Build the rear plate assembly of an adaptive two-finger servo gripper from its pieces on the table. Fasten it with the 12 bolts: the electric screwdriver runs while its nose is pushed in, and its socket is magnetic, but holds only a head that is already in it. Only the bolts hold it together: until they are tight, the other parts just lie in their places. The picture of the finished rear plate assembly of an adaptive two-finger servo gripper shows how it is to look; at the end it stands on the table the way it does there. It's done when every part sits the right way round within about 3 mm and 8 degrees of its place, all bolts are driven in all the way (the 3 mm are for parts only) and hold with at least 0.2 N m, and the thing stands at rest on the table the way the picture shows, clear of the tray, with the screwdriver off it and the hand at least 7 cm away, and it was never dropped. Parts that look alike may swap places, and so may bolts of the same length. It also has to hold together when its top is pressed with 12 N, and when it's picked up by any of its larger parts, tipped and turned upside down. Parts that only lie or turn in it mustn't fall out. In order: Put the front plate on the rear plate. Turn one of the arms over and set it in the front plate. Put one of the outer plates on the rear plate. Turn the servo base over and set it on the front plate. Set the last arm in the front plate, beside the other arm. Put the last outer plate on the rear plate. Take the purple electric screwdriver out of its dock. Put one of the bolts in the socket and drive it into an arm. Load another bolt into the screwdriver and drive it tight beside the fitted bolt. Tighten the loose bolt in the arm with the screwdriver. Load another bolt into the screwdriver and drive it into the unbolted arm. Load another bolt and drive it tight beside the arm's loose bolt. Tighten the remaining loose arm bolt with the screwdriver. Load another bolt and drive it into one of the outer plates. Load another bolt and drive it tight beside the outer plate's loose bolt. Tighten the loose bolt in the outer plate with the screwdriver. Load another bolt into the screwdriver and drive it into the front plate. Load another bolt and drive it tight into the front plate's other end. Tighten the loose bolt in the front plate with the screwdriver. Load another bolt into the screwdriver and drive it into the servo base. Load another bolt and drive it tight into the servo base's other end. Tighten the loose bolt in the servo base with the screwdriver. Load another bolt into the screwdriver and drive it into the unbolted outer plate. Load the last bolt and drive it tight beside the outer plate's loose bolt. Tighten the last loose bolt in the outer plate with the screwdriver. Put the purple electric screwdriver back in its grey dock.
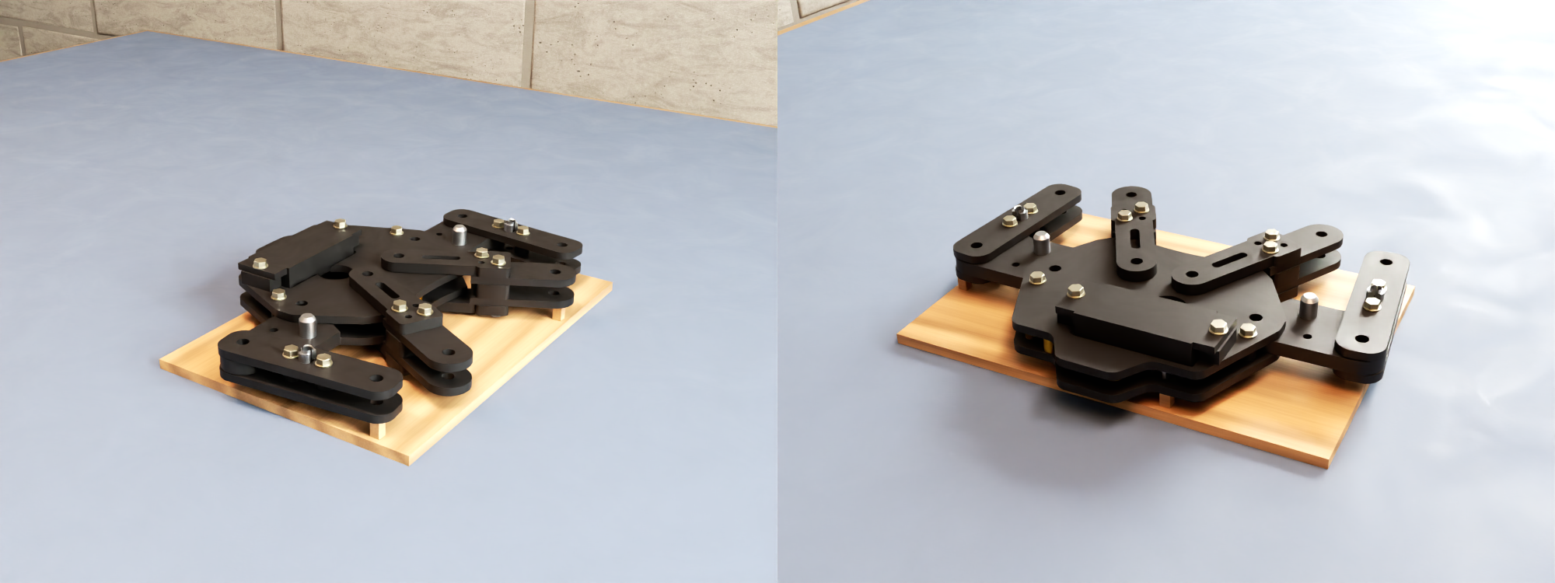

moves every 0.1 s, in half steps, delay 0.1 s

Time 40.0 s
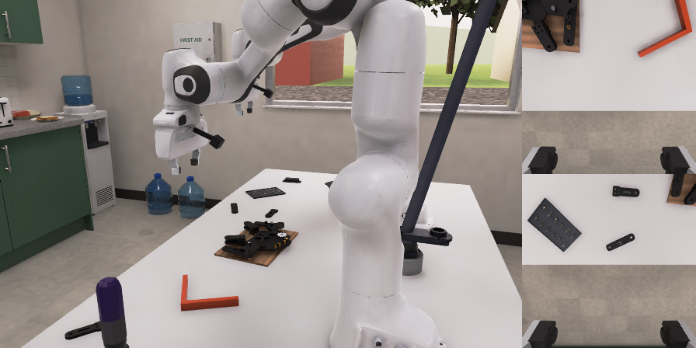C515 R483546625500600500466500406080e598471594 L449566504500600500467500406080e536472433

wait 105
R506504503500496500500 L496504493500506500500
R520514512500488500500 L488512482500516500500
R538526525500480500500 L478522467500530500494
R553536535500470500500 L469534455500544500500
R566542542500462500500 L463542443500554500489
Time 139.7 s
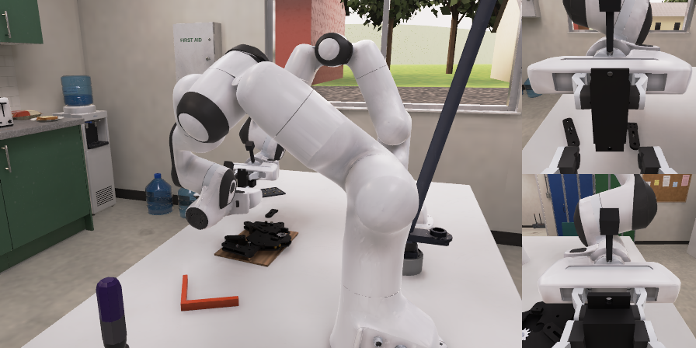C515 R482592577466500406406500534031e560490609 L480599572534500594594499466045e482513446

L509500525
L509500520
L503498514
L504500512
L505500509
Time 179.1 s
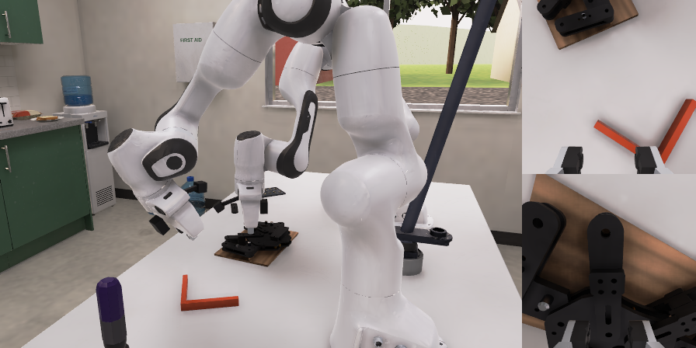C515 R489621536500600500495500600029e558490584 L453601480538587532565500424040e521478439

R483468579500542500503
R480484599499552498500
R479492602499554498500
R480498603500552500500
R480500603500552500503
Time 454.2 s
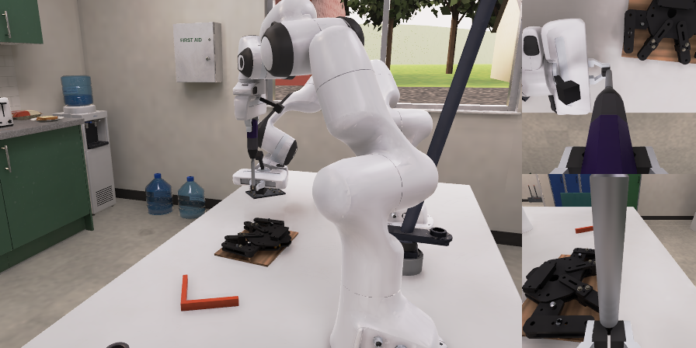C515 R491605586467517407406500534002e584509655 L490554586499600500467500406034e526492471

hold
hold
hold
hold
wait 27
R500498500500500500514 L500502500
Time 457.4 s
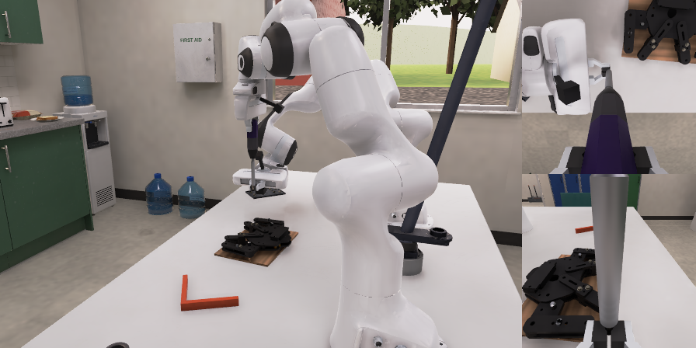C515 R491605586467517407406500534003e584509655 L490554586499600500467500406034e526492471

R500498500500500500508 L501498502
L501496502
R501502502500500500500 L500490500
L499478498
R505504504504498500500 L498466496
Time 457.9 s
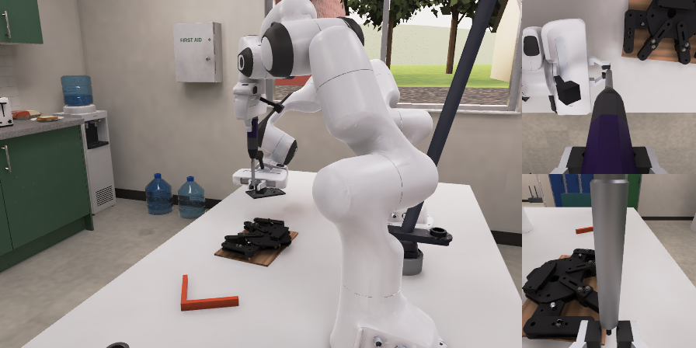C515 R491605586467517407406500534011e584509655 L491554586499600500467500406034e526492471

R507504496509496500500 L495464482
R508506480514494497500 L493470456
R506510460520492496500 L487478430
R506512447526490498500 L486486410
R508514439528486497500 L484494398
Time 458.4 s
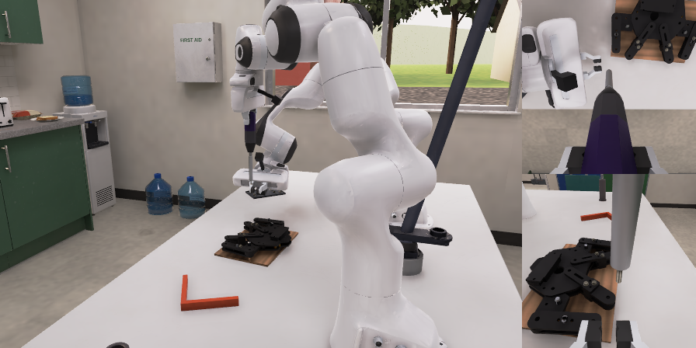C515 R492607580472529409404498529011e582505651 L488547575499600501466500406034e528485464

R508514434529484496500 L484500393
R509514432529484496500 L484502393
R506512431527484495500 L484502393
R504514432527484495500 L482504394
R506516431527482495500 L482508394
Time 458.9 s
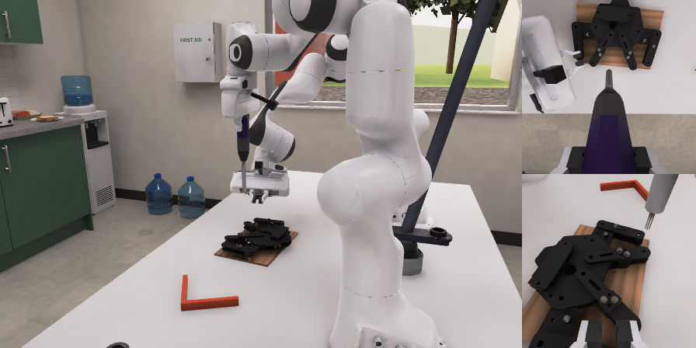C515 R494610562487552416401496513011e571497637 L484548546499600501466501406034e538474443

R508518434522484495503 L481520397
R507520444518488495500 L483536405
R506522456514490497494 L485554422
R504520466508494498500 L488564448
R503518476504498500500 L490564469
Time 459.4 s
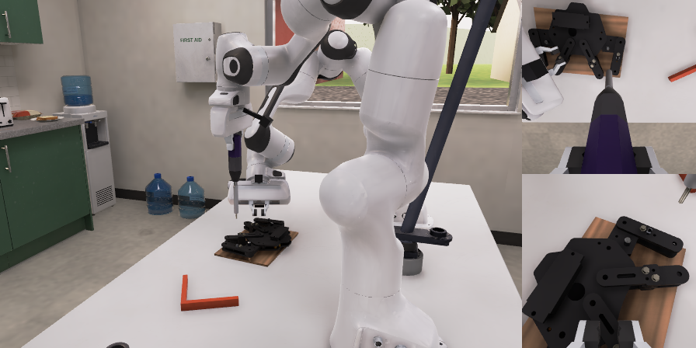C515 R496616547500566425400500500011e561495623 L479558522499600501466500406034e547471429

R503516485 L497556486
R501512488 L500540496501500502500
R501510493 L500528500
R502506495 L499522498
L499518498
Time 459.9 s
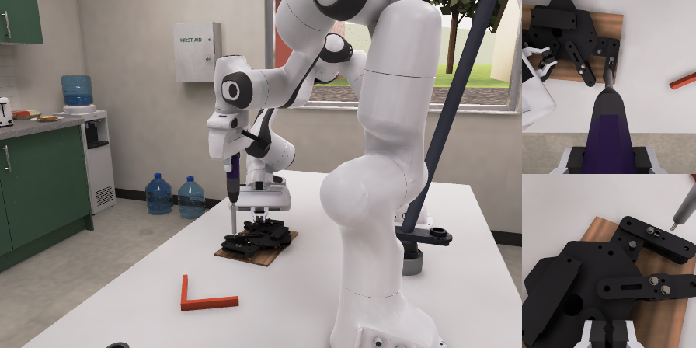C515 R496619544500567426400500500006e557498622 L478571519499600501467500406034e545471431

R500500500 L500510500
L500508500
L499504498
L501502497
L500498500
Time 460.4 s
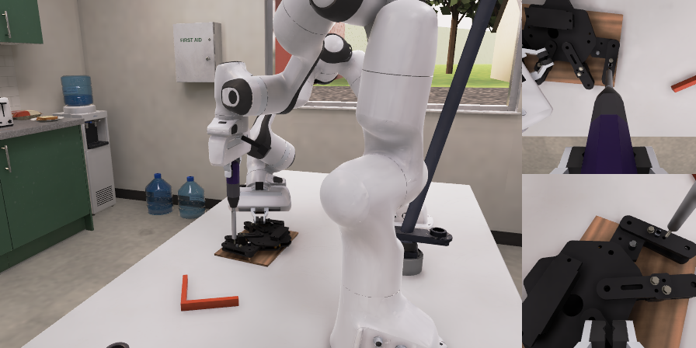C515 R496620544500567426400499500006e557498622 L478574518499600501467500406034e544471432

hold
hold
hold
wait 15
L502500499
L501502497
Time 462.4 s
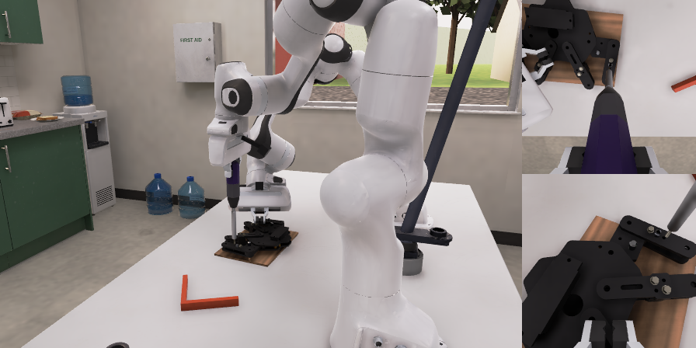C515 R496620544500567426400499500006e557498622 L478574518499600501467500406034e544471432

L502502499
L500502500
L500504500
L500508500
hold
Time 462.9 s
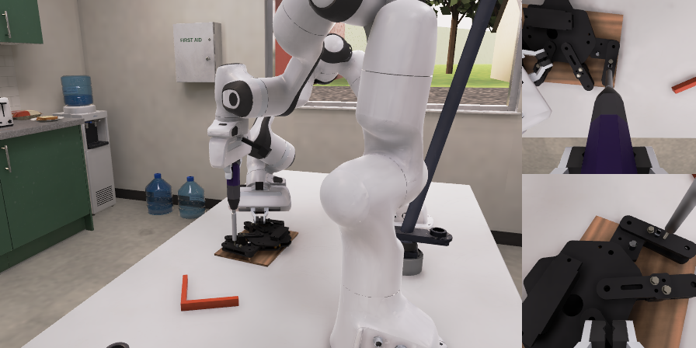C515 R496620544500567426400499500006e557498622 L478575518499600501467500406034e544471433

L500502500
L500498500
hold
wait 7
L502500499
L502504499
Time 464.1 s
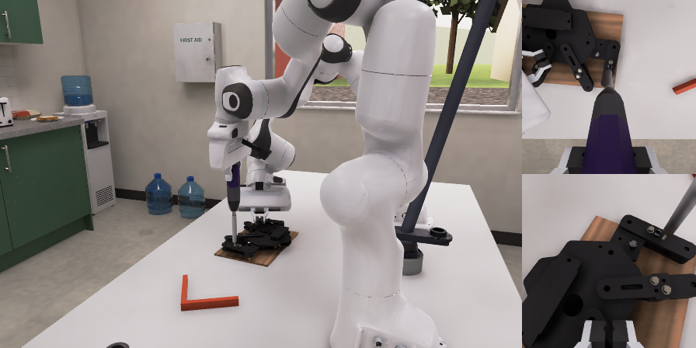C515 R496620544500567426400499500006e557498622 L478576518499600501467500406034e543471433

L500506500
L500508500
L500504500
L500500500
hold
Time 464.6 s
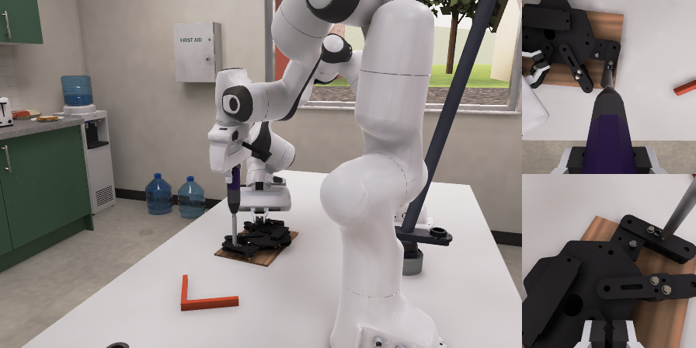C515 R496620544500567426400499500006e557498622 L479578518499600501467500406034e543472433

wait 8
R500502500502498499500 L500502500
R500506500509498500500 L500504500
R500510500513500500500 L500508500
R500512500513502500500 L500510500
R501510502510500502500e496500488 L500510500
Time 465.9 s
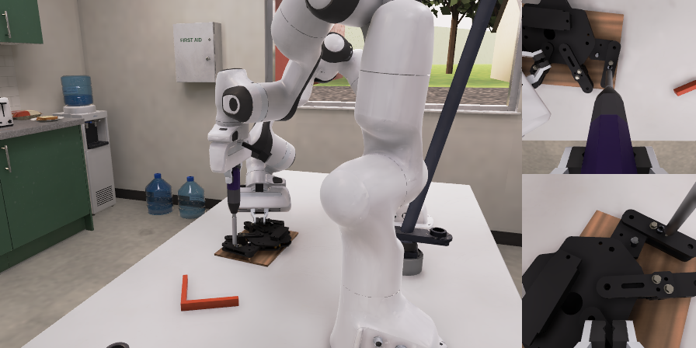C515 R496621544501571429400500499006e557497618 L478578518499600501467500406034e542472434

R501510502507500501500
R500508500e494508506 L500508500
R500506500
hold
R500502500
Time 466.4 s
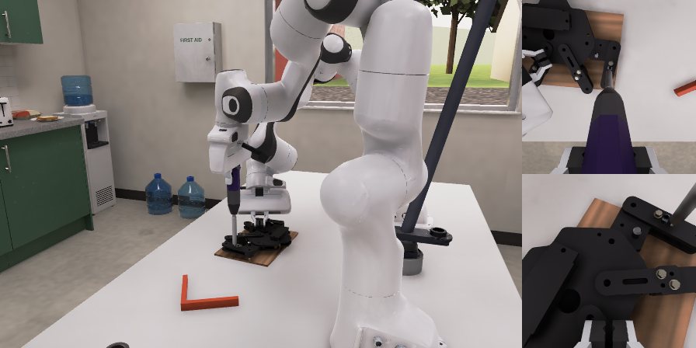C515 R496623544500574433400500500006e555498618 L478579518499600500467500406034e542472434

R500502500
R500502500
R498502501
R498502501
R500502500
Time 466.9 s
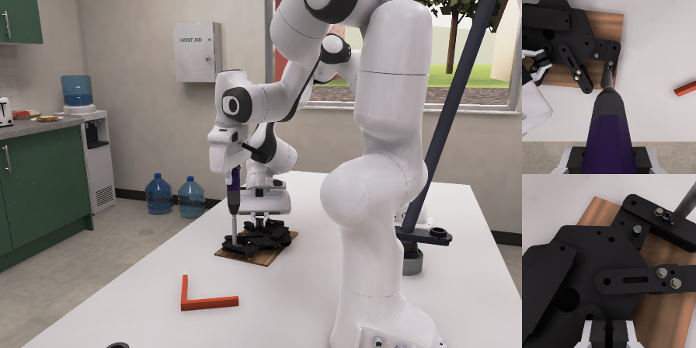C515 R496624544500574433400500500006e555498618 L478579518499600500467500406034e542472434

R502502499
hold
R502504499
hold
hold
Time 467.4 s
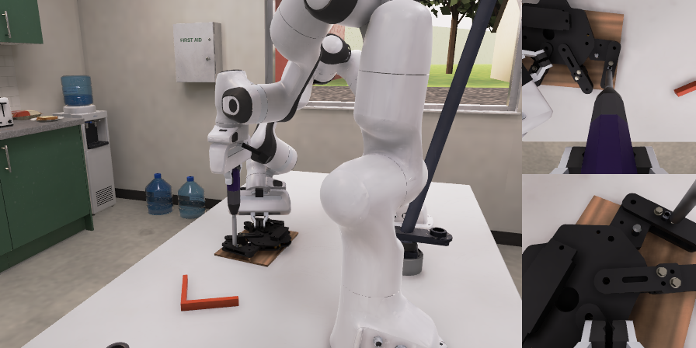C515 R496624544500574433400500500005e555498618 L478579518499600500467500406034e542472434

R502506499
hold
hold
hold
hold
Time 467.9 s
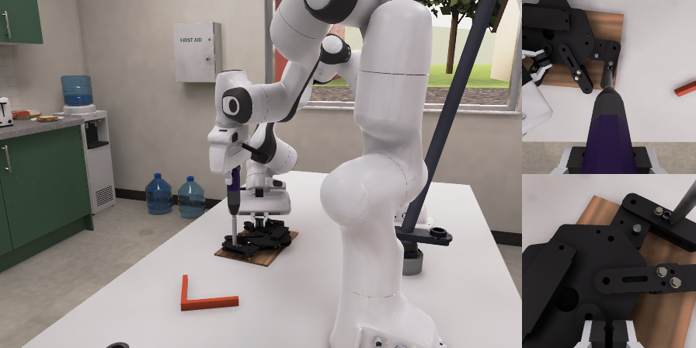C515 R496624544500574433400500500005e555499618 L478579518499600500467500406034e542472434

hold
hold
hold
L500506500
L500508500
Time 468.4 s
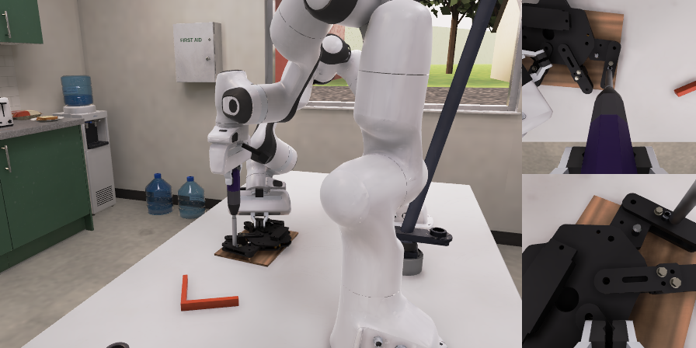C515 R496624544500574433400500500005e555499618 L478579518499600500467500406034e542472434

hold
hold
hold
hold
hold
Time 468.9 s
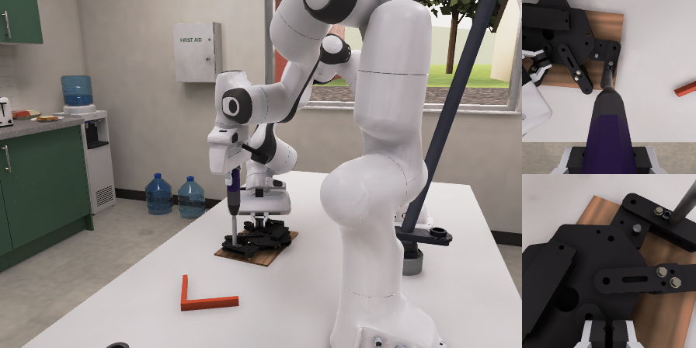C515 R496624544500574433400500500005e555499618 L478579518499600500467500406034e542472434

hold
hold
L500508500
hold
hold
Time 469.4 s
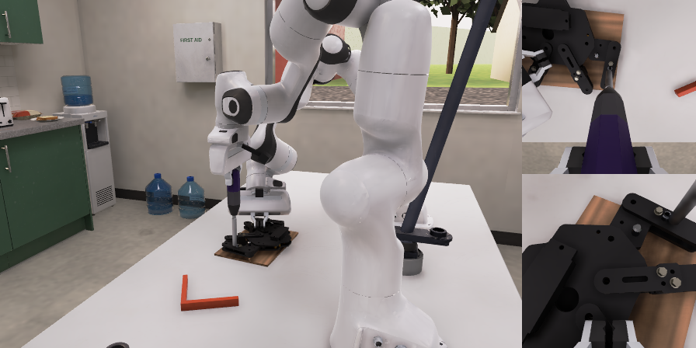C515 R496624544500574433400500500005e555499618 L478579518499600500467500406034e542472435

hold
L502506499
L502508499
hold
hold
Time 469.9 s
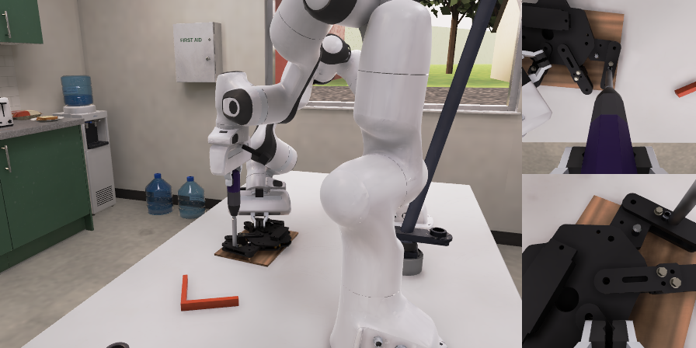C515 R496624544500574433400500500005e555499618 L479580518499600501467500406034e542472434

hold
L500508500
hold
hold
hold
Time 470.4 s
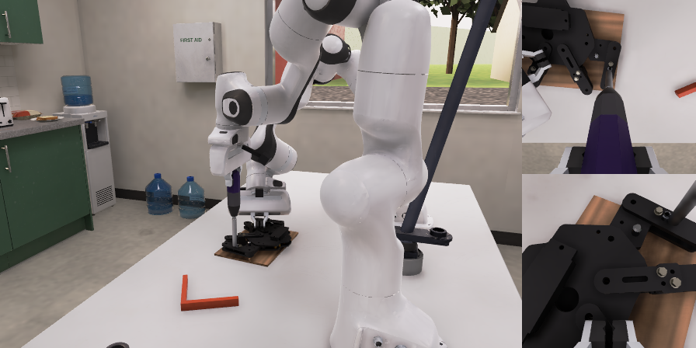C515 R496624544500574433400500500005e555499618 L478580518499600501468500405034e542472435

hold
L500508500
hold
hold
hold
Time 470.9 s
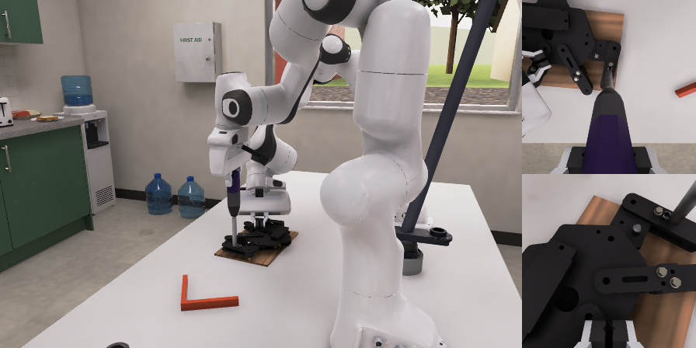C515 R496624544500574433400500500005e555499618 L478580518499600500467500406034e541472435

hold
L502508499
hold
hold
hold
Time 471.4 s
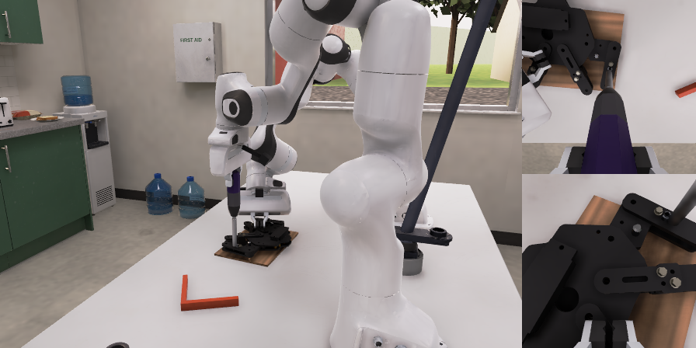C515 R496624544500574433400500500005e555499618 L478580518499600501467500406034e541472435

hold
hold
hold
hold
hold
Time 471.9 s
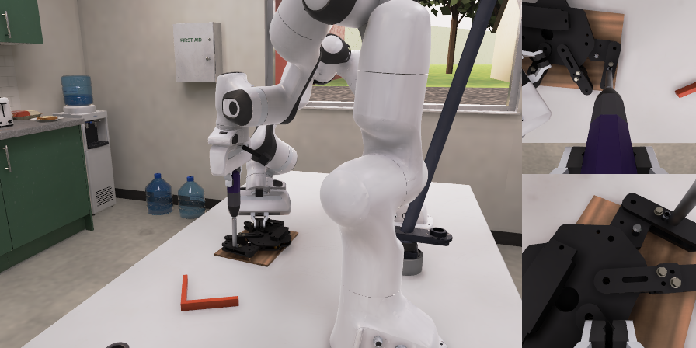C515 R496624544500574433400500500005e555499618 L478580518499600500467500406034e541472435

hold
hold
hold
hold
hold
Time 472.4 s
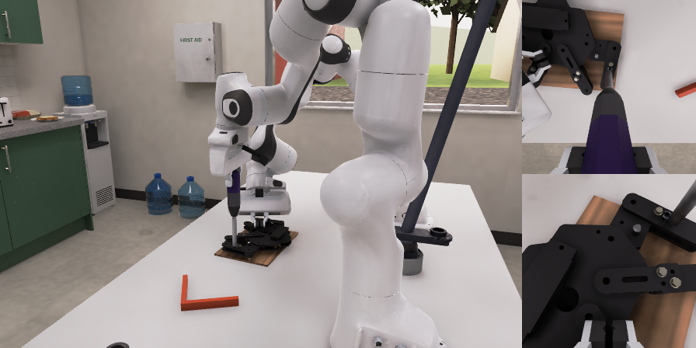C515 R496624544500574433400500500005e555499618 L478580518499600500467500406034e541472435

hold
hold
hold
L500504500
L500498500
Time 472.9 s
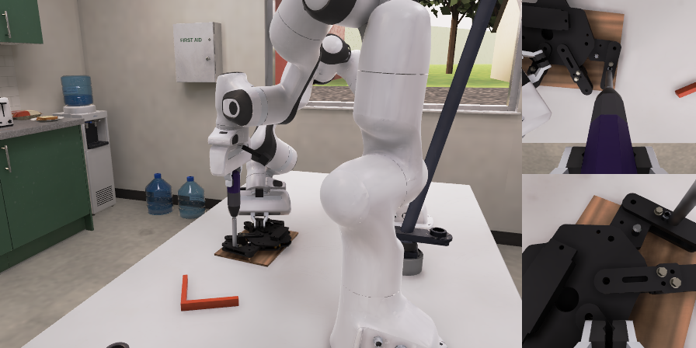C515 R496624544500574433400500500005e555499618 L478580518499600500467500406034e541472435

L500492500
L500488500
L502480499
L505470497
L511474494
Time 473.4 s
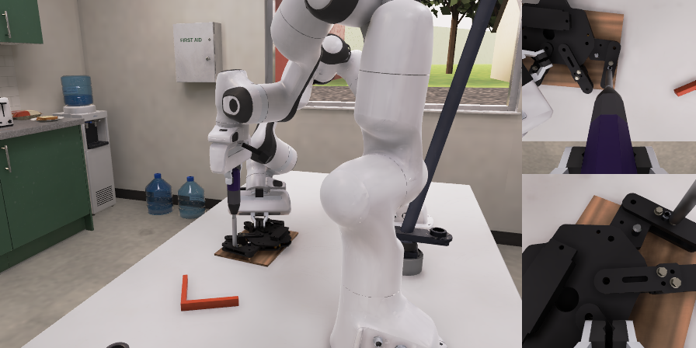C515 R496624544500574433400500500005e555499618 L479578518499600501467500406034e543472434

L516486492
L517496489
L513500491
L509504495
L504508498
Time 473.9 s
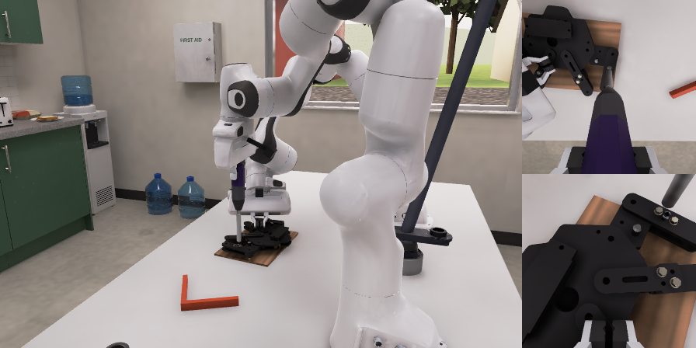C515 R496624544500574433400500500005e555499618 L482575516498600501467500406034e547471430

hold
hold
hold
L500498500
hold
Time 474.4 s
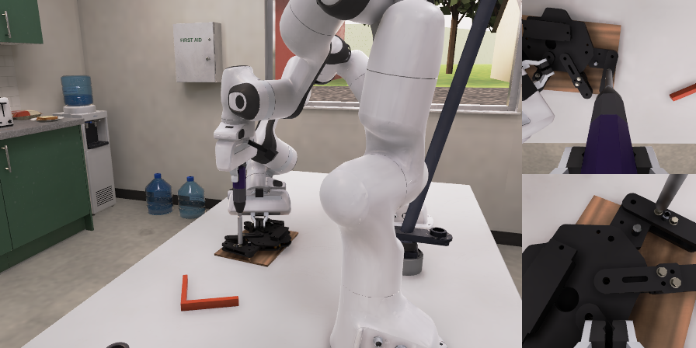C515 R496624544500574433400500500005e555499618 L483576516499600501467500406034e547471430

hold
hold
hold
hold
L500502500
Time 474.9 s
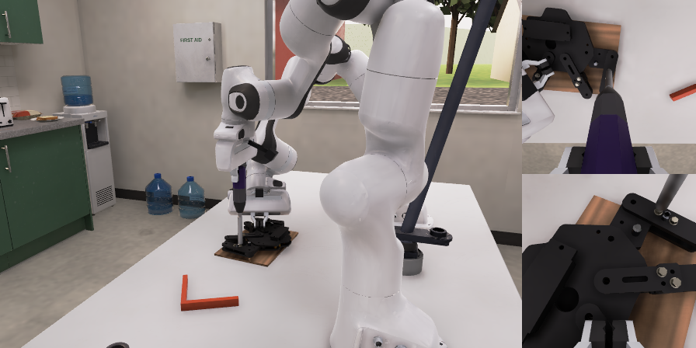C515 R496624544500574433400500500005e555499618 L483576516499600501467500406034e547471430

L500506500
L500508500
L500506500
hold
hold
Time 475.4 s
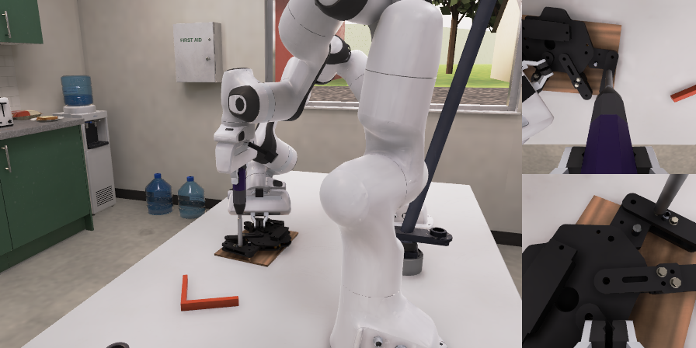C515 R496624544500574433400500500005e555499618 L483578516499600501467500406034e546471431

hold
hold
hold
hold
hold
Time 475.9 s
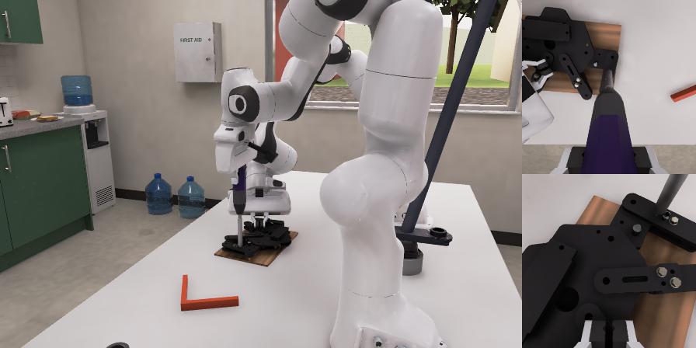C515 R496624544500574433400500500005e555499618 L483578516499600501467500406034e546471431

hold
hold
L500504500
L500506500
L500506500
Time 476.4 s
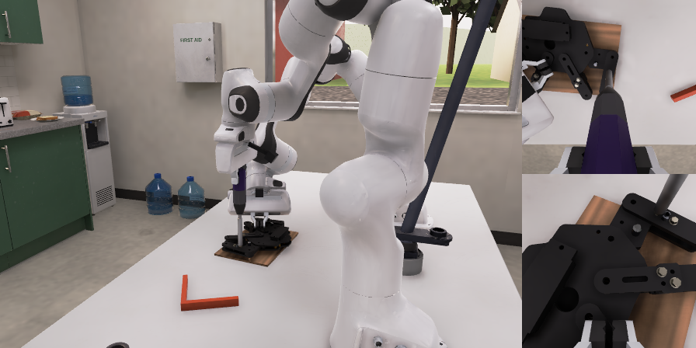C515 R496624544500574433400500500005e555499618 L483578516499600501467500406034e546471431

L500506500
hold
L500506500
hold
L500506500
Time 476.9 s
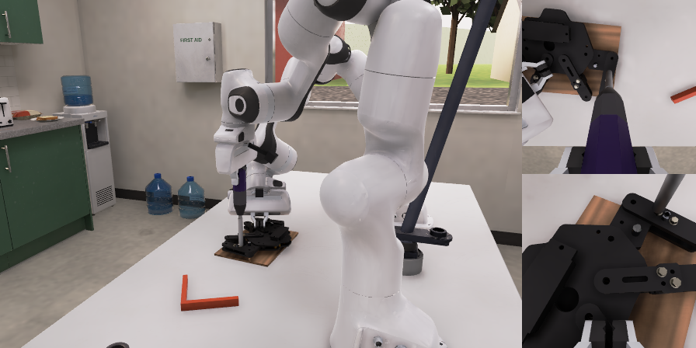C515 R496624544500574433400500500005e555499618 L483578516499600500467500406034e545471431

hold
hold
hold
hold
hold
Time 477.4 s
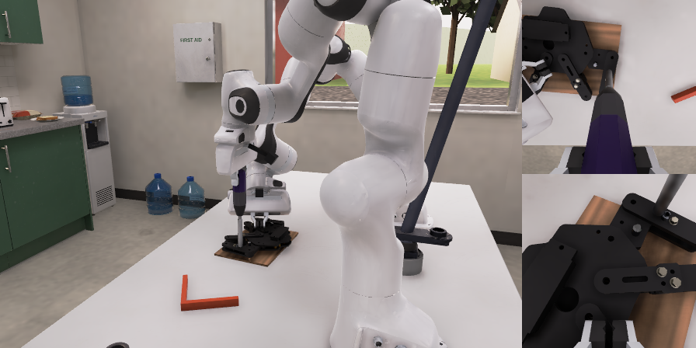C515 R496624544500574433400500500005e555499618 L483579516498600501467500406034e546471431

L500504500
L500506500
hold
hold
L500506500
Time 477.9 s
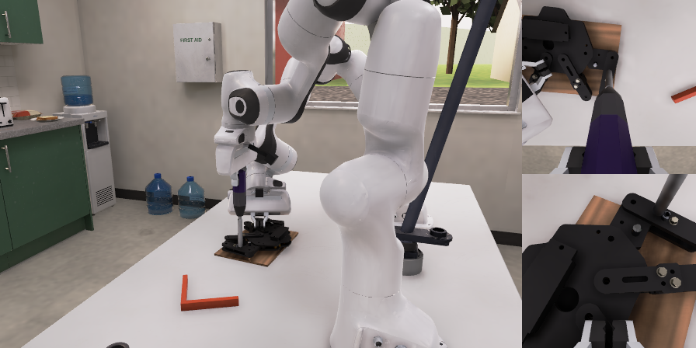C515 R496624544500574433400500500005e555499618 L483579516499600501467500406034e545471431

hold
hold
hold
L500506500
hold
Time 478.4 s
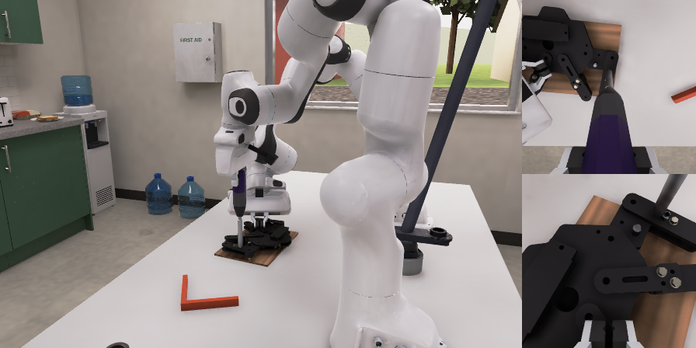C515 R496624544500574433400500500005e555499618 L483579516499600501467500406034e545471431

hold
L500506500
hold
hold
hold
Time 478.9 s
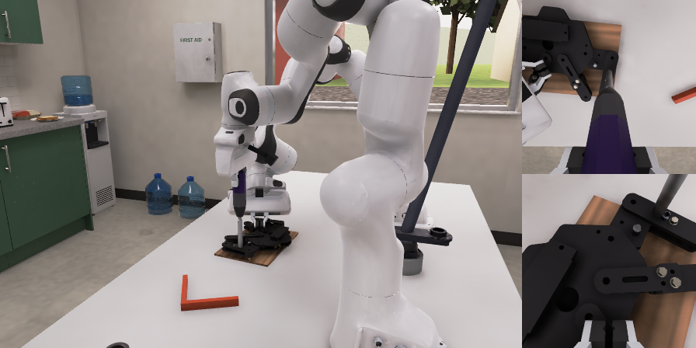C515 R496624544500574433400500500005e555499618 L483579516499600501467500406034e545471432

L502506499
hold
hold
L500506500
hold
